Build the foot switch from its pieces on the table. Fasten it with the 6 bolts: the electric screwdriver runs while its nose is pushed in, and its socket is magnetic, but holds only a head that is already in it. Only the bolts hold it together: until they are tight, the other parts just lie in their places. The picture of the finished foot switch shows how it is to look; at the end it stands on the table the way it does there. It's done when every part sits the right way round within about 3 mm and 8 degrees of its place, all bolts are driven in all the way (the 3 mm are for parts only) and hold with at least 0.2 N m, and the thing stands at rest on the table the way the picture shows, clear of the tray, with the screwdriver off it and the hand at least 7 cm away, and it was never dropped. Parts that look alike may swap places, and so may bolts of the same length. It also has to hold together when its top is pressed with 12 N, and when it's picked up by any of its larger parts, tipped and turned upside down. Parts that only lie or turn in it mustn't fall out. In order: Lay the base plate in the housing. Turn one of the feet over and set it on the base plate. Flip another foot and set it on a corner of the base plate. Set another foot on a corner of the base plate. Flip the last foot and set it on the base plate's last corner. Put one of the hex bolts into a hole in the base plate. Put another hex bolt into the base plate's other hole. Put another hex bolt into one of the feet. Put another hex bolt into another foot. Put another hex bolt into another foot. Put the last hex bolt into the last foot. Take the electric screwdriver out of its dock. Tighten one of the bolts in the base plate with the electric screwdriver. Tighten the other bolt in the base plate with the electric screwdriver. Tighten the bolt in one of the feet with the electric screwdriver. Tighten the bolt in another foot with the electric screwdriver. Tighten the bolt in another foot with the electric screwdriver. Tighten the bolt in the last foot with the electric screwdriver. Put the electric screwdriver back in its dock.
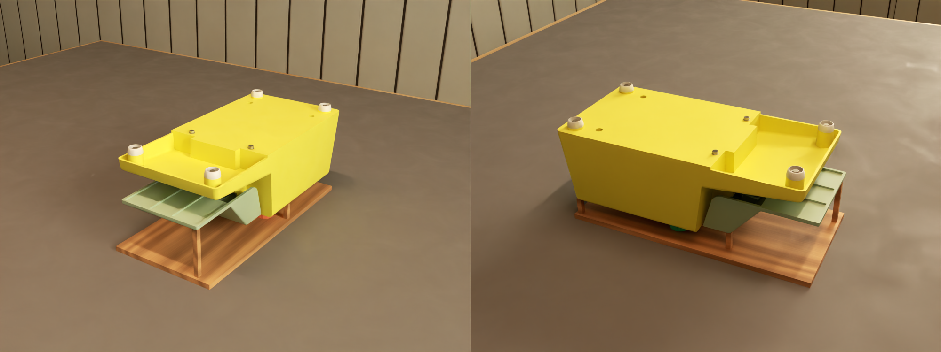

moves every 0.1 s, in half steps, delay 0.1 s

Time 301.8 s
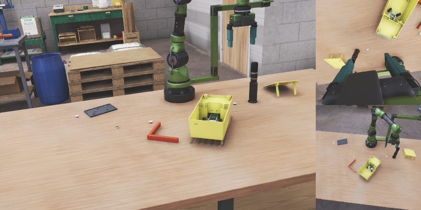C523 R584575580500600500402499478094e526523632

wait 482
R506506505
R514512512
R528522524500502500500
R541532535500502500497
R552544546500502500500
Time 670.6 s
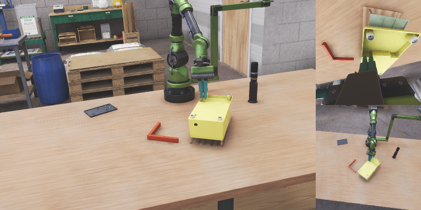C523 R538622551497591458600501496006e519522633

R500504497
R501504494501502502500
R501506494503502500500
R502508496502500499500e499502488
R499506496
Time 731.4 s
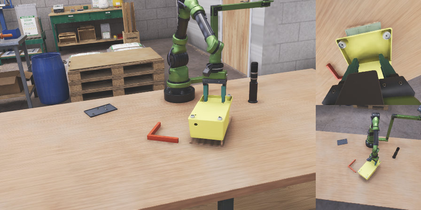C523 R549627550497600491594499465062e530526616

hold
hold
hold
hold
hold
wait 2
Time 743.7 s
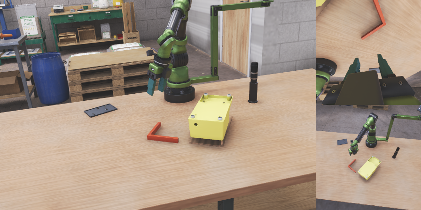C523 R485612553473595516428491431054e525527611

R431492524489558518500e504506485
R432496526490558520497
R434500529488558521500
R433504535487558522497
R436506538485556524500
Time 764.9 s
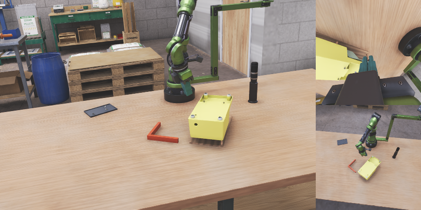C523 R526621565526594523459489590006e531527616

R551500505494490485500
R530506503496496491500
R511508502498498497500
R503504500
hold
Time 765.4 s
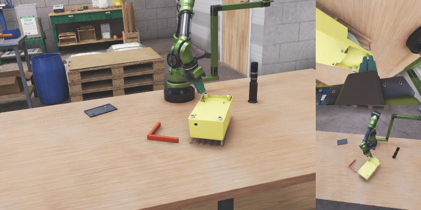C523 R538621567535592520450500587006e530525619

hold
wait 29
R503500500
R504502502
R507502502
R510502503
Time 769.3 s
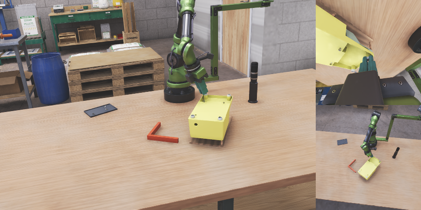C523 R541622568534592520450500587006e530525620

R501506502
R500504500
R500502500
hold
hold
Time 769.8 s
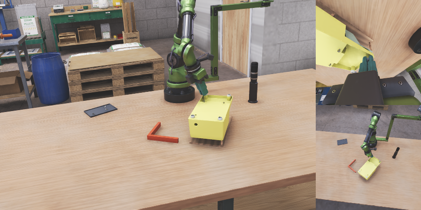C523 R541623568535592520450500587006e531526619

hold
hold
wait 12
R500500500500500500514
R500500500500500500505
hold
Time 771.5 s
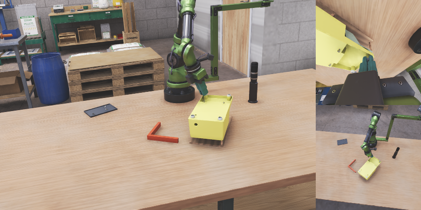C523 R541623568534592520450500587006e531526619

hold
hold
hold
hold
hold
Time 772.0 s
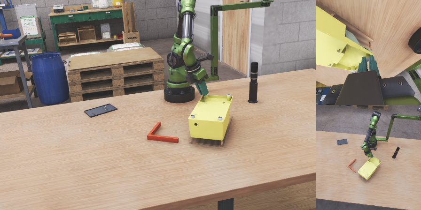C523 R541623568534592520450500587011e531526619

hold
hold
hold
hold
hold
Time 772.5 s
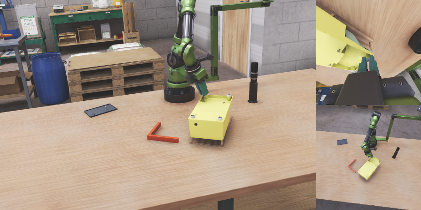C523 R541623568534592520450500587011e531526619

hold
hold
hold
hold
hold
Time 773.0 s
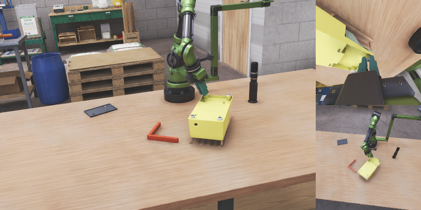C523 R541623568534592520450500587011e531526619

hold
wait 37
R500498500
R500494500
R496486498497500500500
R488476491493498498500
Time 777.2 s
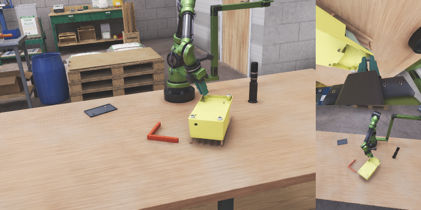C523 R541623568534592520450500587011e530526620

R475470483484496495500
R459466471474494492500
R447464465467492492500
R441466461464490492500
R445474466467492492503
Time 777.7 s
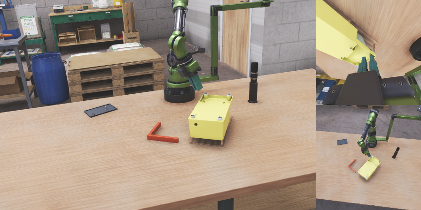C523 R533615562539592505447518583011e522523626

R458482474474494495500
R476490485483496498500
R490494493
hold
hold
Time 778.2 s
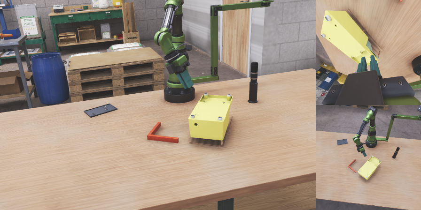C523 R524610556543589488444537574014e518522629

hold
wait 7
R497500500498500501500
R489496496493500500500
R477492492487498500500
R462486486480496500500
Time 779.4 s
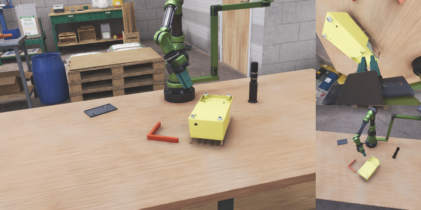C523 R523610556543589486444538573014e517522630

R447480482474496502500
R431476481466496505500
R414474482462496509500
R399472488457496512500e466500538
R384472494453498517500
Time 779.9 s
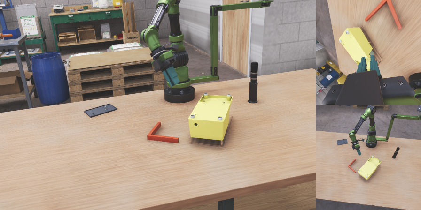C523 R506604551541584465440554559014e513522635

R374476504454502522500
R357480519456506528500
R352490535461508534500e456512555
R350500549466510538500e459516555
R350512567471512541500e462518556
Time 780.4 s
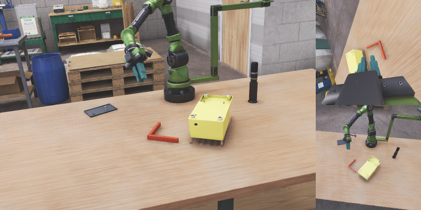C523 R471598555522570432427558536014e502524648

R356526582479516543500e465522556
R366542595488518541500e469524555
R380554607497518540500e471526551
R397564614505518536500e474526549
R417572614510516530500e479528546
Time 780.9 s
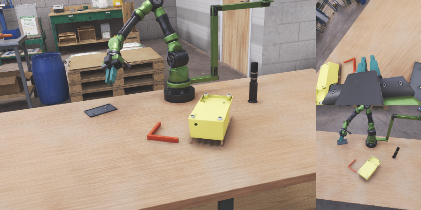C523 R434607578488559420414534539014e492530664

R437578609515514526500e481528542
R454578602518512521500e483526538
R468574594519510516500e487524532
R482568583518508511500e490520527
R493560568516504508500e493518520
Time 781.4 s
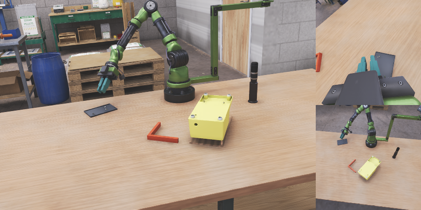C523 R418627607465563431415509551014e486538675

R498546551514502505500
R499532536510502503500e496508511
R500518520506502501500
R500508507
hold
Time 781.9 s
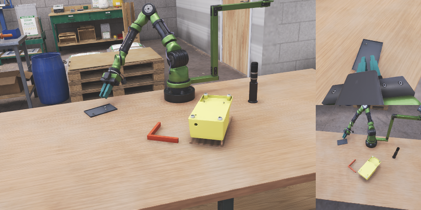C523 R417638619461569439416500554014e485542680

hold
hold
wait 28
R500504500
R500510500
R498518501
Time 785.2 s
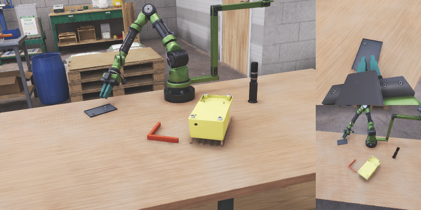C523 R417639619461569439416500554014e484542680

R500528503500500500503
R500534503
R500536503
R498534501
R500526500500500500496
